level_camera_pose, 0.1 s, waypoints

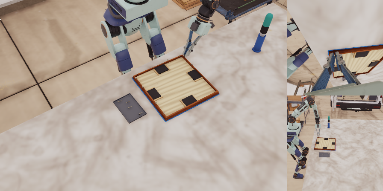R 217 1052 1148, -35 89 -31, 67 0 -75, 6. Base. Camera 1099, -1 78 63, 100 1 0
R554763537465589469567500425006 B500500500

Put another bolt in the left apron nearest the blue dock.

R554764537465589469567500425000
